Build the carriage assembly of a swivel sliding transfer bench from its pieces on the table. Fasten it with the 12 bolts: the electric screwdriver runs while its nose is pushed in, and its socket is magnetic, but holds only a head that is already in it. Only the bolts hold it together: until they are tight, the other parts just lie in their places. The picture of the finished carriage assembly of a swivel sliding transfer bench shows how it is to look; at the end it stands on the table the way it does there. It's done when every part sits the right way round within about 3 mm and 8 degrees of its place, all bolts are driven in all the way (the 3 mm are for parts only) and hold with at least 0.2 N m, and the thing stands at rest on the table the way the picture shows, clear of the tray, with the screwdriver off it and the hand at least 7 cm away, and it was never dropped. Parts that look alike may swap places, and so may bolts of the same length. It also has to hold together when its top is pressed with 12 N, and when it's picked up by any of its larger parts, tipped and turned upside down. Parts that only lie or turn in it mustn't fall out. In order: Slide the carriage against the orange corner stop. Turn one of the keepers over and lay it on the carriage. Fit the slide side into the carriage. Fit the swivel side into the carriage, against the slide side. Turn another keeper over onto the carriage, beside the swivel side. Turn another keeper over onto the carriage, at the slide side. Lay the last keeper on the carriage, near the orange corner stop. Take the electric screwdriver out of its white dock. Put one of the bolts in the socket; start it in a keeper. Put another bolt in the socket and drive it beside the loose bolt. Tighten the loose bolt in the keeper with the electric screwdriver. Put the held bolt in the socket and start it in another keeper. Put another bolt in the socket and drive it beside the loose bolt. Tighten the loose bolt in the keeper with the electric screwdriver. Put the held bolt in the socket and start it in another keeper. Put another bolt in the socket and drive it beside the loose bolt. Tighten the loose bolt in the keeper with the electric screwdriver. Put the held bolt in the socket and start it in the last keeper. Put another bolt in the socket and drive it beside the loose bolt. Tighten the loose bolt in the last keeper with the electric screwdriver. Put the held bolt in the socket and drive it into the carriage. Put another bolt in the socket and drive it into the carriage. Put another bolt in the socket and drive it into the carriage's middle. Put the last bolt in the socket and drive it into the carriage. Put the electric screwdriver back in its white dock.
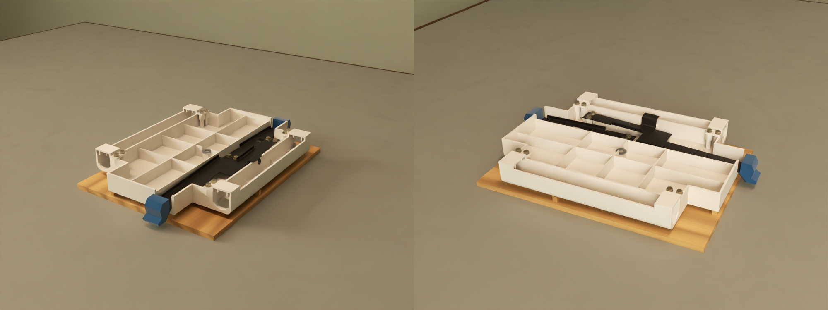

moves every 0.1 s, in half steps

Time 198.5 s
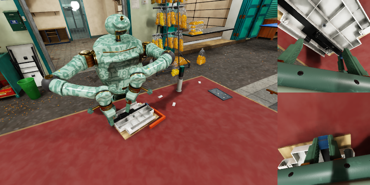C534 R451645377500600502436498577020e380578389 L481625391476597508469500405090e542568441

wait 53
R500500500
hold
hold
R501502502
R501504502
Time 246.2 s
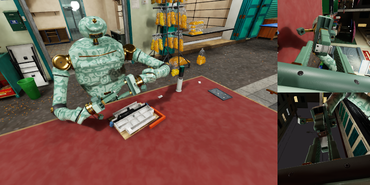C534 R463595388584469544463527589017e359635402 L462596385413526457467406510050e545599470

L502498503
L508496507
L519494510
R499500503497500502500 L532490516
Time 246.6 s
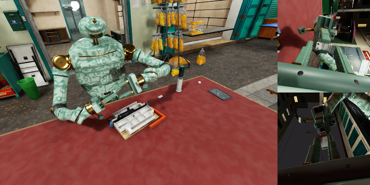C534 R463595388584469544463527589017e359635402 L465595387413526457467406510050e546598472

R500504504489502504500 L543490523501500497500
R500512504478504510500 L552498530505500493500
R498520508466504517500 L558512536513500486504e523464544
R497528511451504523500 L560530544521498476500
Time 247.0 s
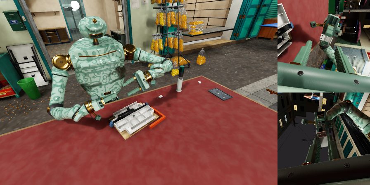C534 R463599389588487546462541583017e356633398 L477597394416536458459409504054e550594481

R495534512442504527500 L561548550528496465500
R493536511438500529500 L562562552533494458500
R492538509435494531500 L564568555536492454500
R493540508436488532500 L569572555535490452500
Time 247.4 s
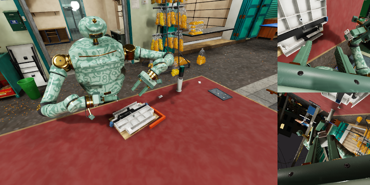C534 R462608392585528544449566555017e351622389 L491611405435568467434427480054e554585489

R493538508436484532500 L571572556535488452505
R491536508438480533500 L572572558534486451500
R488536507439476535500 L573570559533486449500
R489534509444472535500 L572566560531486450500
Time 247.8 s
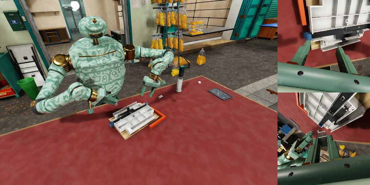C534 R460617393566567534427567512017e355610379 L507627418466592482418462458059e554580494

R486534508448468537500 L570562557528486452500
R486532508449466539500 L562552547523488457500
R485530506451462540500 L550538538518490464503
R482530506458460543500 L532524528513494474500
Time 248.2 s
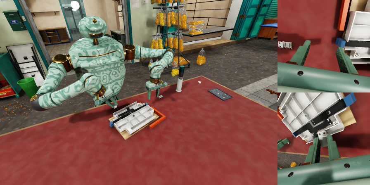C534 R456625394535592518414539469017e367597373 L519637428495600496415494447062e554580495

R483532507462460543500 L519514517507496484500
R487532505468462541500 L508504507502498492496
R489532504476468535500 L501500502
R490532503484476525500
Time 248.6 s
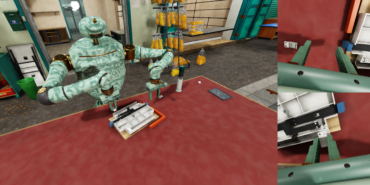C534 R453632394507600503418508443017e381587371 L521639429500600498416499446058e554580494

R494530501491484517500
R498522501
R499514503
R499506503500500500500
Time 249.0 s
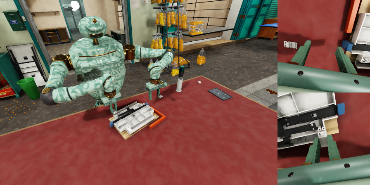C534 R452637394499600499422499437017e385588372 L521639429501600498416499446058e554580494

hold
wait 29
R500500500
R501502502
R503504501
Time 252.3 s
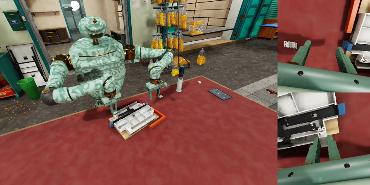C534 R452638394499600499422499437017e385588372 L521639429500600498416499446058e554580494

R503506501498498501500
R501510502
R498512501
R498512501
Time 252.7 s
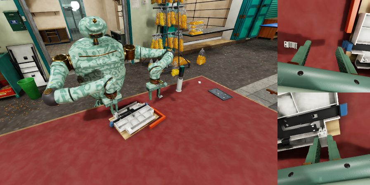C534 R453640395499600499423498436017e385590373 L521639429500600498416499446058e554580494

R498510501
R498506501
R500504500
R500502500e499510503
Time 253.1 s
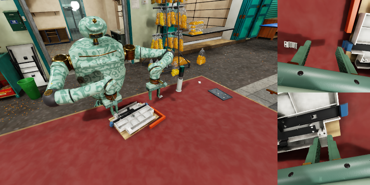C534 R453642394499600499423498436017e385591373 L521639429500600498416499446058e554580494

hold
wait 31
R498500501
hold
R500502500
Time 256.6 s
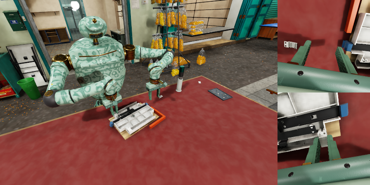C534 R452642394499600499423498436017e385592373 L521639429500600498416499446058e554580494

R500504500
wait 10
R500500500
hold
R500502500
hold
hold
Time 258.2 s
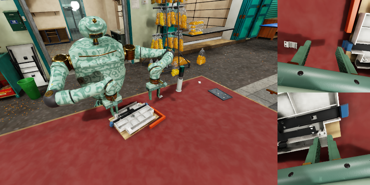C534 R453643394499600499423498436017e385593374 L521639429501600498416499446058e554580494

hold
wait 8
R500502500500500500514
R500502500500500500508
R498500501
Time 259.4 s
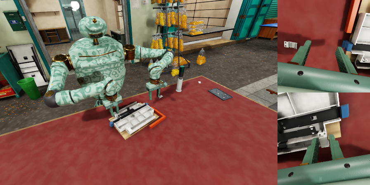C534 R453643394499600499423498436025e385593374 L521639429500600498416499446058e554580494

R498496501
R500490500
R500478500
R500468500
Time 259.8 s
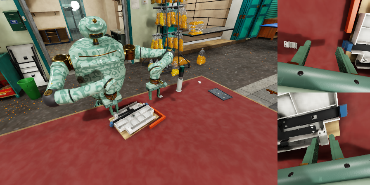C534 R453640394499600499423498436025e385591373 L521639429500600498416499446058e554580494

R499458498
R499452498
R500458500
R501468502
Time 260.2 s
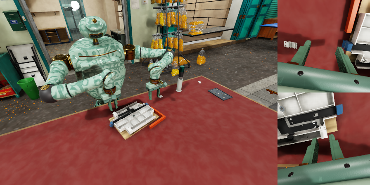C534 R453630394499600498423498436025e386584372 L521639429501600498416499446058e554580494

R500480500
hold
hold
hold
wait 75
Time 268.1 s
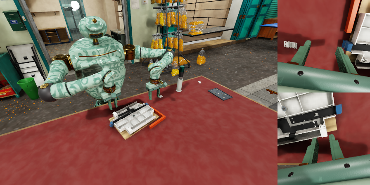C534 R453629394499600499423498436025e386582371 L521639429500600498416499446058e554580494

B499501500
B495507500
B489517500
B484525500
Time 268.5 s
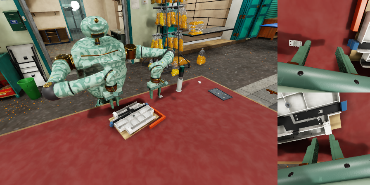C534 R456629399499600499423499436025e388582375 L524639434501600498416500446058e557580498

B481530500
B479531500
B481528500
B485523500
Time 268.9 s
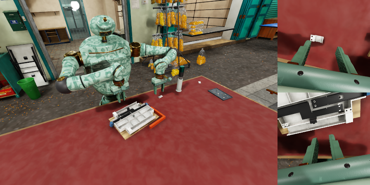C534 R464629412499600499423498436025e396582388 L532639448500600498416499446058e565580511

B491514500
hold
hold
hold
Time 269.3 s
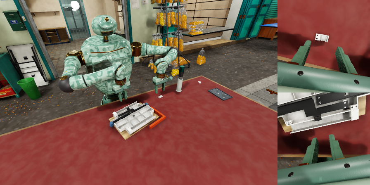C534 R465629414499600499423498436025e399582392 L533639449501600498416499446058e567580515

hold
hold
hold
hold
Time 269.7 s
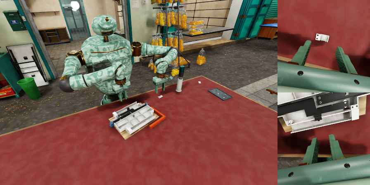C534 R466629414499600499423498436025e399582392 L534639450500600498416499446058e567580515

hold
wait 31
L500502500500500500503
L500510500
L501518502500500500494
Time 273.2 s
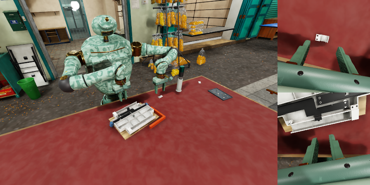C534 R465629414499600499423498436025e399582392 L534639449501600498416499446061e567581515

L505528501
L507532500500498500489
L505534501
L503530501
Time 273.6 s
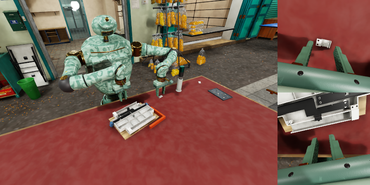C534 R466629414499600499423498436025e399582392 L535647450500600498416500445048e567583515

L503522501
L501514502
L500508500
hold
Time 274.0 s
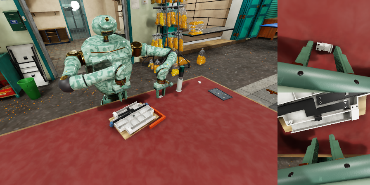C534 R465629414499600499423498436025e399582392 L535651449500600498416499445048e567585515

L498500501
L498500501500500500460
L500500500500500500460
L500498500500500500460
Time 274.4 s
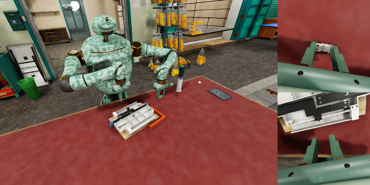C534 R465629414499600499423498436025e399582392 L535651449500600498416499445035e567585515

L498498501500500500490
L498498501500500500490
L498498501500500500490
hold
L501500502
hold
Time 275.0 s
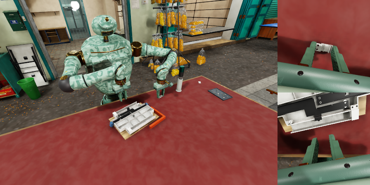C534 R465629414499600499423498436025e399582392 L535651450500600498416499445035e567585515

hold
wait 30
R500498500502502499500 L498496501
R505496493506506494500 L497488499
R509492483512510489500 L497478499
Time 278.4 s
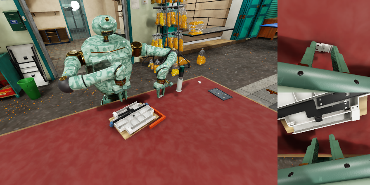C534 R466628413502600502421503439025e398583392 L535649449500600498416499445035e567585515

R515486473523518480500 L499462498
R520482463532528472500 L500444496
R525476456540534470500 L497424490
R528470452549534469504 L495414484500500500500
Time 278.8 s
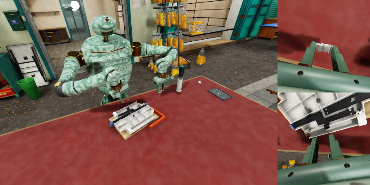C534 R472624405525593526414533462025e390590391 L535635448500600498416499445035e567580514

R529468446554534469500 L493416476496500505500
R530466444555534471500 L486424467490500510500
R532464443557532474500 L473436453481500520500
R533464444560528477500 L461448440471502530500
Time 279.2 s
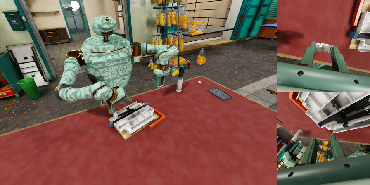C534 R479616392552568552419558504029e388596393 L530620439489599487417484446035e567575511

R533462449562524480500 L447460424459502542500
R533460458565520481500 L439466415452500549500
R535460477566516483503e556524521 L439460410447500552500e499528510
R537464500566512483500e559540531 L439454410446502550500
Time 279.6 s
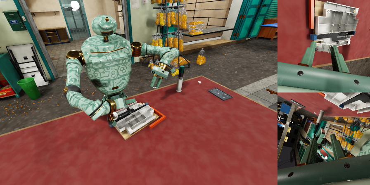C534 R487606385567528569430556545032e398599396 L517611420457578456430440461035e567580511

R540468521569508483497e554548538 L442450411446500550500
R538470534568504486500e549552545 L444450415447500549500
R534472536560500488500e545548546 L450452425453498546500
R528476528547498489500e539536540 L460460442461498536500
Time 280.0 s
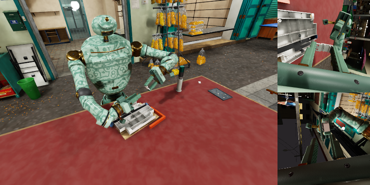C534 R495599390569487571436534569028e409609405 L506600402436540434456411489035e565590506

R516482521534498492500 L474470462471498526500
R507488512522498494500e519516521 L484482477482498517500
R503494505 L492492491
R502498503
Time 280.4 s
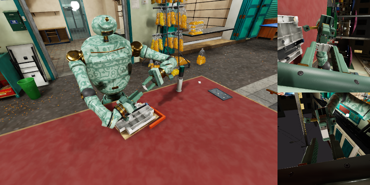C534 R497597392568475569436527572028e413613410 L503596398433525430466406499035e562597504

hold
hold
hold
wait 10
R504498507502498499500
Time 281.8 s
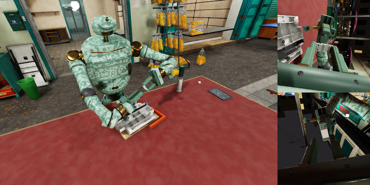C534 R497597392568475569436527572028e413613410 L503596398433525430466406498035e562597504

R510494513
R516490521502498496500e523504517
R519490526501496495500
R522490526502496496500
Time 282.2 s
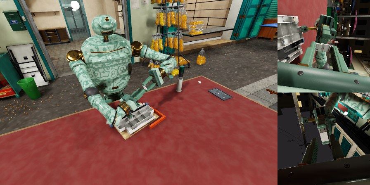C534 R500596397565472570435527571028e417613412 L503596398433525430466406499035e562597504

R523490524
R517492518502500499500
R509494511
R501496506
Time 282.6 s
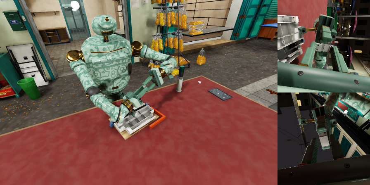C534 R504594400565471570435527571028e420614414 L503596398433525430466406498035e562597504

R499498503
hold
hold
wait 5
R498498501500500500472
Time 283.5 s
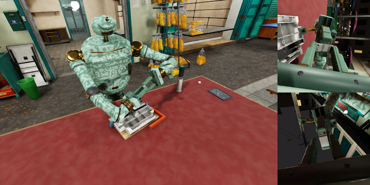C534 R504594400565471570435527571026e419614415 L503596398433525430466406498035e562597504

hold
hold
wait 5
L498498501498500501515
hold
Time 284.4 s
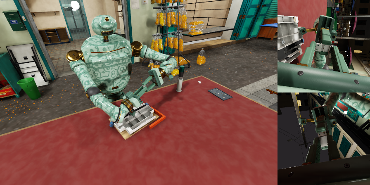C534 R504594400565471570435527571017e419614415 L503596398433525430466406499050e562597504

hold
R501500502
hold
hold
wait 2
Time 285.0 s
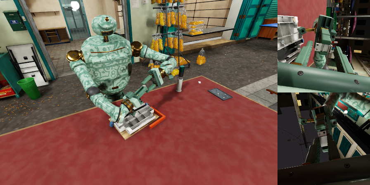C534 R504594400565471570435527571017e420614415 L503596398433525430466406499050e562597504

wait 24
L502498503
L507496508
L512492516
R499500503497500499500 L522488526
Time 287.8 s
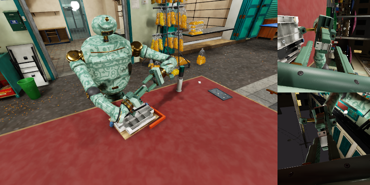C534 R504594400565471570435527571017e420614415 L505595399433525430466406499050e563597506

R497502506491500501500 L535486537502500496503
R494510510481502504500 L549484545510500490500
R493520516470504508500 L560484553518500483496
R491528521455502510500 L567486561527500471500
